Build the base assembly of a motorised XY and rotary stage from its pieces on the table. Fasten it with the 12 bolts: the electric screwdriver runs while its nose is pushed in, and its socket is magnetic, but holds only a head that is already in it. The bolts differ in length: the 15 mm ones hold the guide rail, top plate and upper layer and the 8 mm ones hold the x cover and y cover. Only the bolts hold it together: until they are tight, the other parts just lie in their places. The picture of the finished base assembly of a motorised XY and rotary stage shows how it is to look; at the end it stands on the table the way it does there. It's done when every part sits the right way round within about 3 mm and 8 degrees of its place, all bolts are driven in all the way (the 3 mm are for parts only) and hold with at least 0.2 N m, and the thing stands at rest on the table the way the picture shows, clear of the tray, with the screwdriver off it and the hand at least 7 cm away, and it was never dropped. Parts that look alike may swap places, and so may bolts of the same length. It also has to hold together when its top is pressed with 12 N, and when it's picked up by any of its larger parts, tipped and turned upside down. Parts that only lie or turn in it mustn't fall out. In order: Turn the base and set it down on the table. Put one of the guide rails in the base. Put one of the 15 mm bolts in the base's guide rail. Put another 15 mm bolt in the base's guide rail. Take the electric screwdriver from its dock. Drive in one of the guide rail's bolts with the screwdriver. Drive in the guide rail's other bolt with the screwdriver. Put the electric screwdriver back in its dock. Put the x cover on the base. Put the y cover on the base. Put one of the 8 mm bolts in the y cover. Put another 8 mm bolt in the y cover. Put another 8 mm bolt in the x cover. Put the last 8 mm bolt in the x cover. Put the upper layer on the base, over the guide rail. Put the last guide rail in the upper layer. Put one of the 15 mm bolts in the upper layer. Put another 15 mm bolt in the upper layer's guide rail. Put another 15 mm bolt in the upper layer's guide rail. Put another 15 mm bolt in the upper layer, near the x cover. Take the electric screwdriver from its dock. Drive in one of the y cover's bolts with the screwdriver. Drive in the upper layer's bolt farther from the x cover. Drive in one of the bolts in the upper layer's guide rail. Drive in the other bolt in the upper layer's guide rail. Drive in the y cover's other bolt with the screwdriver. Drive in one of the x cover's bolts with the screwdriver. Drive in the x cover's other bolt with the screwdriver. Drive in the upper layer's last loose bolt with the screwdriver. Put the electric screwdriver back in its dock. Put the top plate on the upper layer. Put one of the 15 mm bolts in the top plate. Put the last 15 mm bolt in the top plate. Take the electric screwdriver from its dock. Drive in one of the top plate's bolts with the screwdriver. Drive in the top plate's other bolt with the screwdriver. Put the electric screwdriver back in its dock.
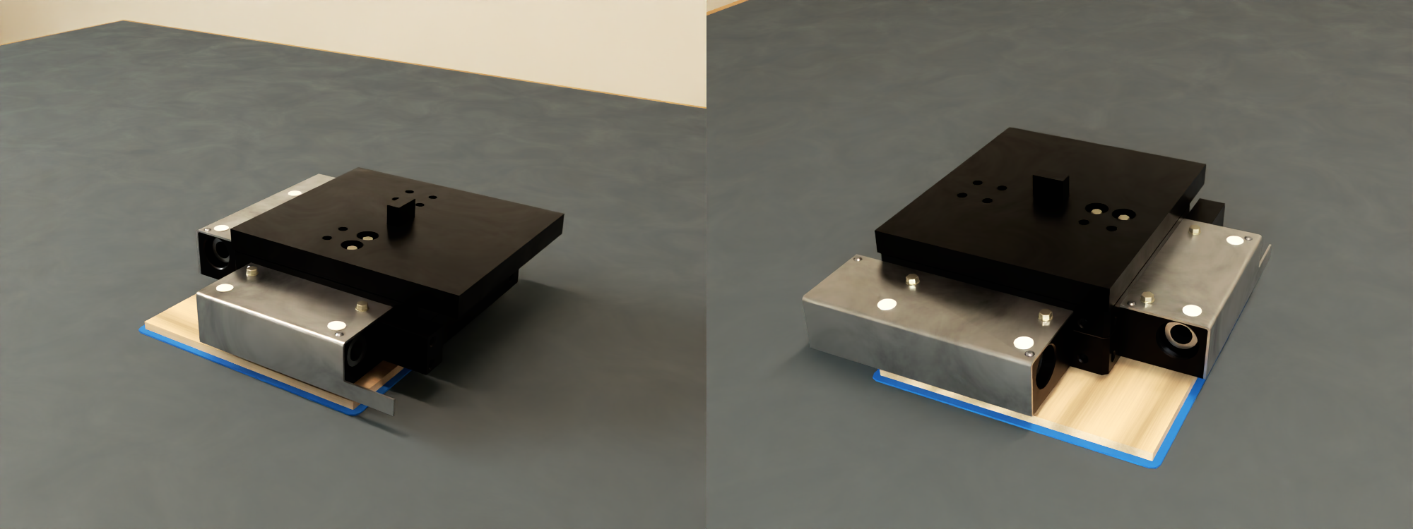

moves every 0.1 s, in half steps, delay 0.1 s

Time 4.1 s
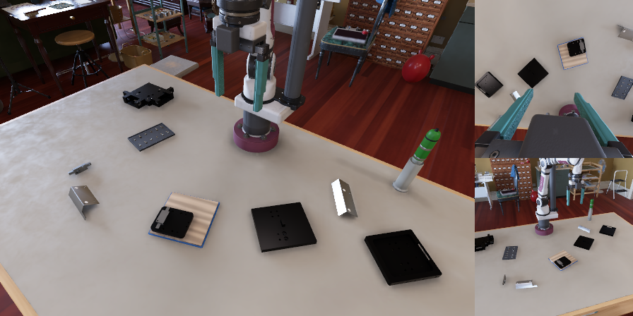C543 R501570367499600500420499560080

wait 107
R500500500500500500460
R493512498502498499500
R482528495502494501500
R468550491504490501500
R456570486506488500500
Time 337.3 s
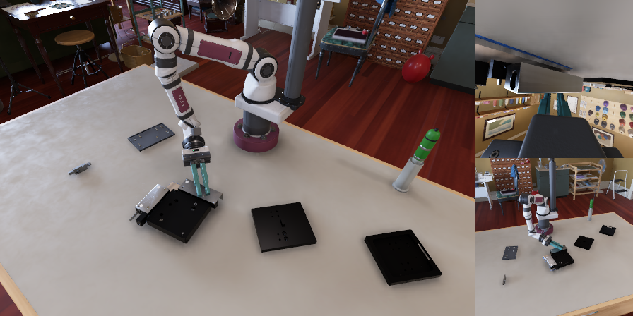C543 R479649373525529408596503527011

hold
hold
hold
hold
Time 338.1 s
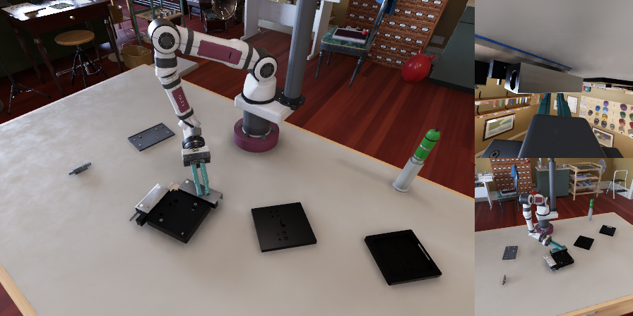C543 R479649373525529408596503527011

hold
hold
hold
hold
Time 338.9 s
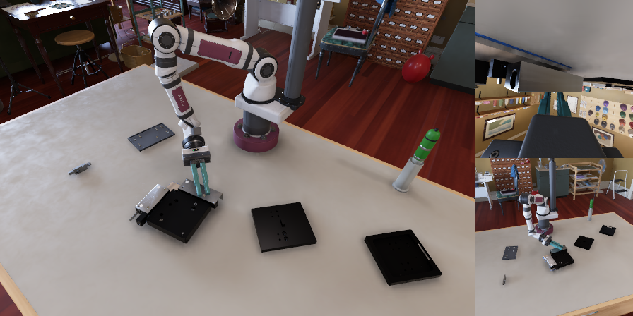C543 R479648373525529408596502527011

R481472512496492522500
R467482523491484540500
R457492530489476552500
R452500534490472557500
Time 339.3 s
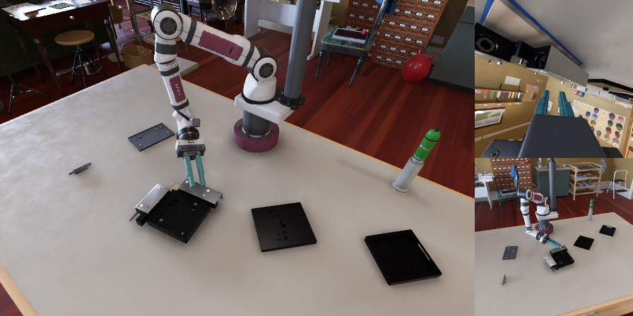C543 R473644377527531409589528536018

R452502536493472561500
R455500537493470561500
R457500538495468560500
R460500540497468559500
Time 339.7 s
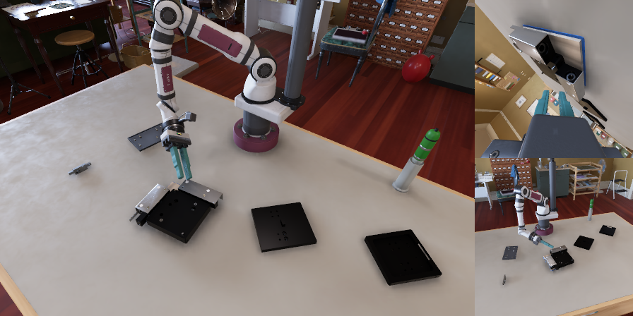C543 R463644386531540414558564551018

R459500538499466559500
R461502535501464558500
R461502537501464558500
R462502541503462558500
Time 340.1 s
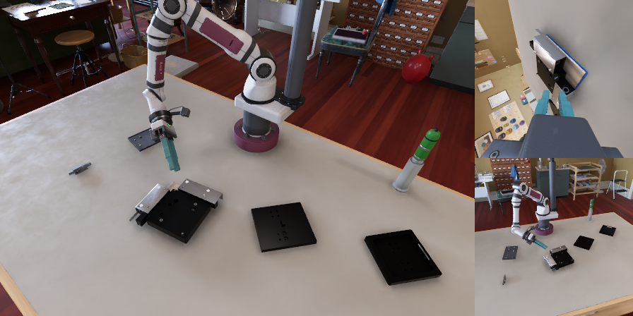C543 R454644394532554422511579560018

R465502542504460555500
R465502544506458555500
R466502546508456552500
R467500548507454550500
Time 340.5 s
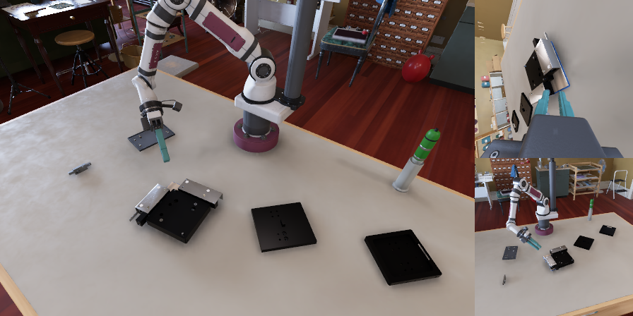C543 R446644404529569434462572559018

R467500548508452548500
R468500547510452547500
R469502549512450546500
R470504551513448544500
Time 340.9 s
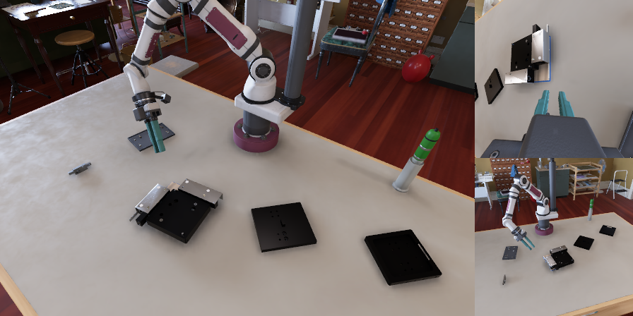C543 R439644414523583449422547541018

R471504555514446540500
R471502557516444537500
R474502558515444535500
R475500560516442533500
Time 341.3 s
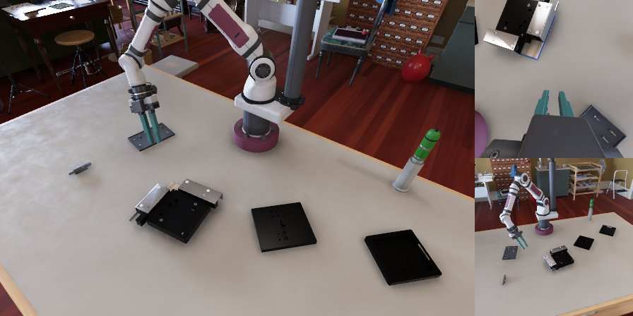C543 R432644428515594468401517503018

R477502561518442530500
R478502563519440528500
R480502563520438525500
R481504562521438521500
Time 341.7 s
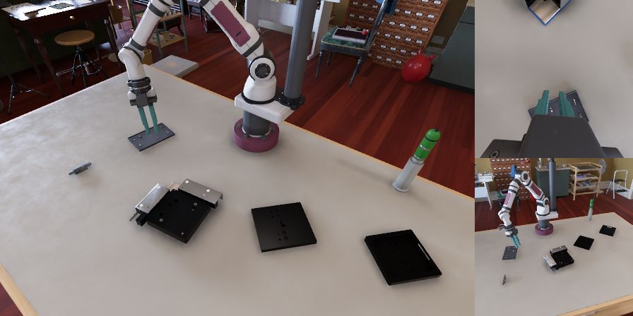C543 R428644440507598484406501466018

R484512564522438518500
R487520560521442514500
R492538542516458510500
R496552522508478506500
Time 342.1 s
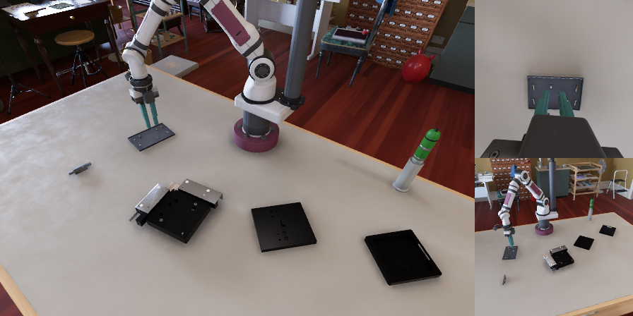C543 R425649451500600499427499432018

R500550508503492503500
R503538503
R502520501502500499500
R500506500
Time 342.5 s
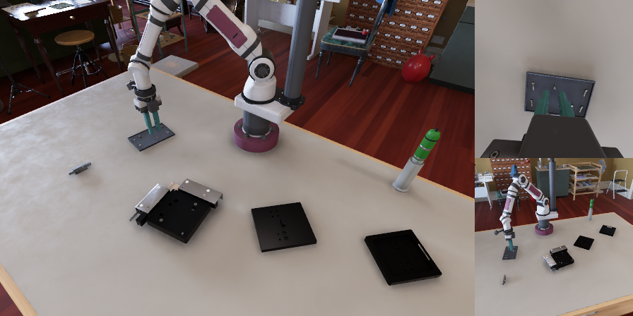C543 R425657453499600500429500429018

hold
hold
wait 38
R500502500500498500494
R501512498498496501500
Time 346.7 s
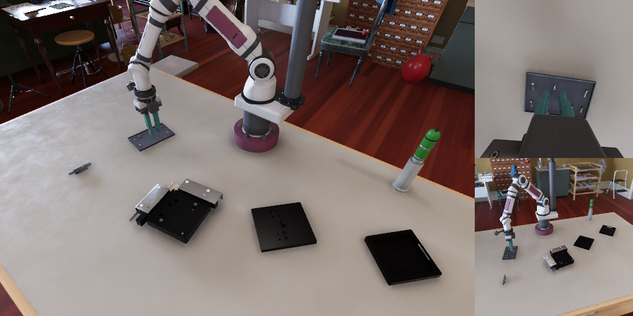C543 R425657452499600500429500429018

R501520498498496501500
R499518498500496500504
R500512500
R500510500
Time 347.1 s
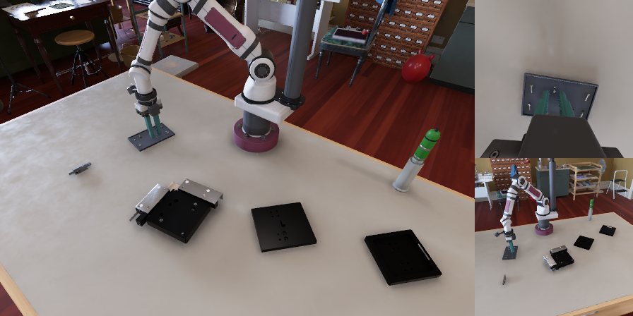C543 R425661452499600500432499427018

R500508500
R500506500
R500502500
R500502500500500500488
